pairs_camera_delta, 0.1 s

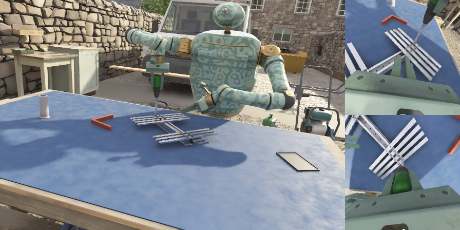R -79 -142 1279, -5 96 26, -100 -4 -5, 34. L 55 -21 1205, -87 33 37, 28 -27 92, 9. Base. Camera 457, 9 -95 -31

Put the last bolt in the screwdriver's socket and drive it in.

R: position x=+1 y=+1 z=+0 rotation rx=+0.2 ry=-0.1 rz=+0.4 grip=-10 | L: position x=+0 y=+0 z=+0 rotation rx=+0.0 ry=+0.0 rz=+0.2 grip=+1 | base forward=+0 left=+0 turn_left=+0.0
